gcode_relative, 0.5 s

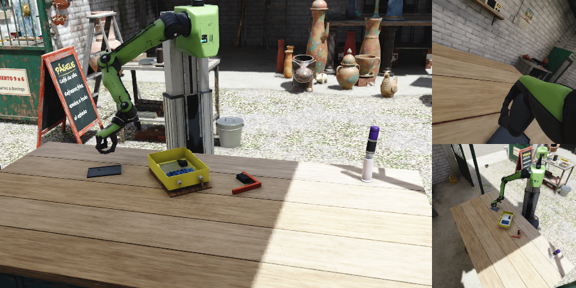R 293 -621 865, 18 -20 -96, 8 -97 22, 0, tips 18 41 105, 19 54 107, 6 45 66, -10 42 58. Base. Camera 2049 -1119 1590, -80 48 -37, 52 85 -3

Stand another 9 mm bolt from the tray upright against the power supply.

G91 G1 X28.3 Y-5.6 Z24.3 A-1.9 B2.0 C-19.0 S0.3
